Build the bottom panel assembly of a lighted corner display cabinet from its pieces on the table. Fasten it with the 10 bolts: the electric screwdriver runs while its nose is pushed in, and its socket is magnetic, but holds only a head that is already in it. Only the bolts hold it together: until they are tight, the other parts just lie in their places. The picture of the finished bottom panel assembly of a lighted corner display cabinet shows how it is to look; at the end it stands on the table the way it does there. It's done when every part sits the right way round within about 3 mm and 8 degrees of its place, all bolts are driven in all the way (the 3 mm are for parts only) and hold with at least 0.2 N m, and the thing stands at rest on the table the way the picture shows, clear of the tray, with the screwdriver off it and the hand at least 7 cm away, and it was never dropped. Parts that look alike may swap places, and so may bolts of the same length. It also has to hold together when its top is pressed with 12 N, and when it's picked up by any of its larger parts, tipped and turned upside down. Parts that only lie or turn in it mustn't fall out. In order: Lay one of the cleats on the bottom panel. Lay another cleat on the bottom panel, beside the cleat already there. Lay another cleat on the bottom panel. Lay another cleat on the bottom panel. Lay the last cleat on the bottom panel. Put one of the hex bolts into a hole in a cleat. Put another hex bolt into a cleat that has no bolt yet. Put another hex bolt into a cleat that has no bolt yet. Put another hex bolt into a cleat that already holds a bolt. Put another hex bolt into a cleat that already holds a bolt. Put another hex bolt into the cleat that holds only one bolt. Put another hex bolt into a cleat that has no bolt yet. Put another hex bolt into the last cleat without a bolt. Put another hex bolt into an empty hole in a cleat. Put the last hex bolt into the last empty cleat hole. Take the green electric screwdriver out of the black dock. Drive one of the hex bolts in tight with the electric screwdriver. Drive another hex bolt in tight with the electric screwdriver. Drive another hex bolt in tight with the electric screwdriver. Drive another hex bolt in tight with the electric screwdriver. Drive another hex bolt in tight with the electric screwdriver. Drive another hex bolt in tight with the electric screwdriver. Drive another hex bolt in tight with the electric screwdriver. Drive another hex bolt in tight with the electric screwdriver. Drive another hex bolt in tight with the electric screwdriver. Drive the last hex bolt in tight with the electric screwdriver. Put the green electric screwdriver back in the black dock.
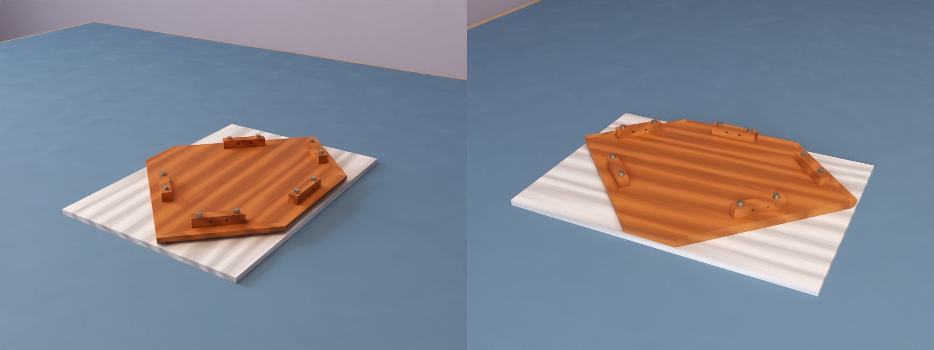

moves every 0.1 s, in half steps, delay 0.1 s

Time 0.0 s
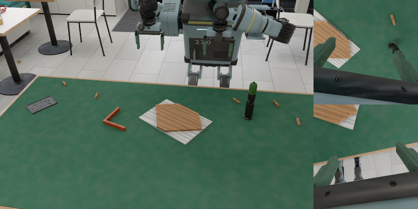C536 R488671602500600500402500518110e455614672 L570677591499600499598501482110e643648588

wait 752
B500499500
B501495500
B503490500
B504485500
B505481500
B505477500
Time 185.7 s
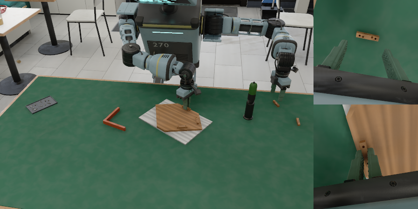C536 R532743572500600499432499427009e463680606 L652738584498600500520500402068e661674660

L504524501
L500512500498500499500
hold
hold
hold
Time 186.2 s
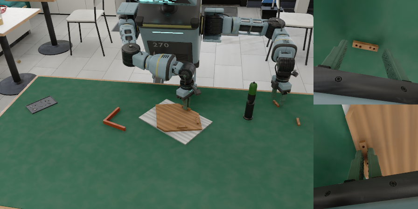C536 R532743572500600499432499427009e463680606 L654744584500600499520499402068e661674659

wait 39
R500502500
R501506502
R501508502
R499508502
R500508500
hold
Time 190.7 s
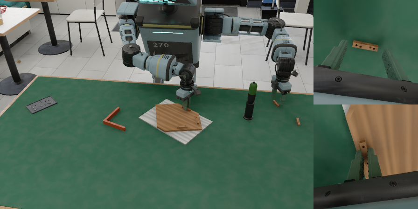C536 R532744572500600499432499427009e463681606 L654744584500600499520499402068e661674659

R500502500
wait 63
R500502500500500500514 L500504500
L499508502
L498514499502498501500
L498518499502498499500
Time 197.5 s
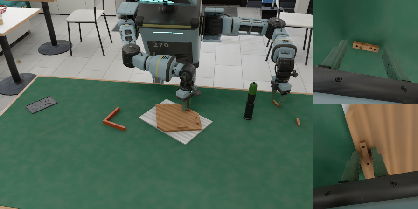C536 R532745572500600499432499427023e463682606 L654745584500600499521499402068e661674659

R500496500 L498518499
R500488500 L500514500
R500478500 L500508500
R500470500
R500468500 L500500500500500500472
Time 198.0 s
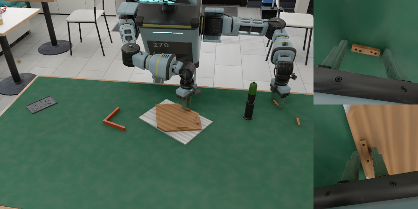C536 R532742572500600499432499427023e463680605 L653749584500600500521500402068e661674657

R500474500
R500484500
hold
hold
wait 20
R500498500501500498500 L500498500
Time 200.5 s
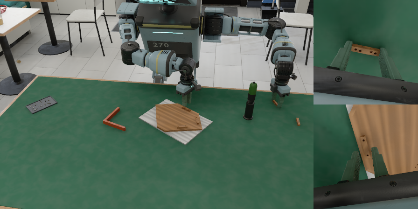C536 R532737572500600499432499427023e463678605 L653749584500600500521500402051e661674657

R498496501499502496500 L500492500
R494494500498506493500 L498482499
R487488500498510487500 L492468500501500502500
R483484501498512480500 L482456499502502507500
R479482502499514477500 L464444495501504511500
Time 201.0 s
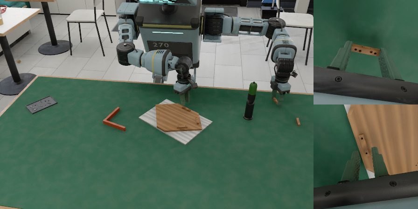C536 R530735572508600498428504431023e457678605 L652744584499600501521501402051e661673658

R477480501499516475500e430506504 L447436494502504513500
R476478503499516475500 L431432494503504518500
R478478504499516475500 L421430493504506522500
R479480502501514475500 L418432494505506525500
R477480501502514473500 L416434495505506525500
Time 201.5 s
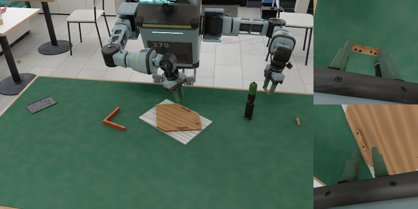C536 R524729573530595494422521442023e439681606 L635726582483598503516506401051e660672656

R476480503502514473500 L414436495503506524500
R478480504502514473500 L410436493503506526500
R478480504504514474500 L408440493502506528500
R477482501504514474500 L406444494502506528500
R477482501504514472500 L404446498502506528500
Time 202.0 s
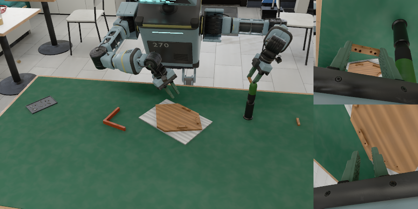C536 R518723574552585490422542453023e422687612 L610708581460592507508512401051e659669649

R476482503506514473504 L403450497502506528500
R477482501506512473500e455520532 L399454496501506530500
R477484501506512473500 L399460494501506530500
R477484501506512473500 L399466494501506532500e488482465
R476484503508510473500 L395470493501506532500
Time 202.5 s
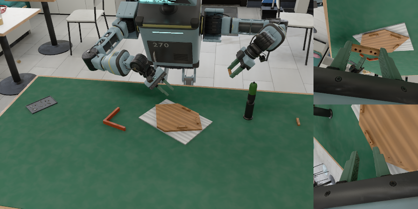C536 R511718574571570486431563466027e409693621 L583696580438578512499514401051e657666639

R474484503508510473500 L395476495501504532500
R474486503508510473503 L395484495501504532500e481488459
R474482503508508473500e471530535 L395490495498504533500
R472484502509508471495 L395496495498504533500e475494453
R474488504511508472500e476534537 L397504494498504533500
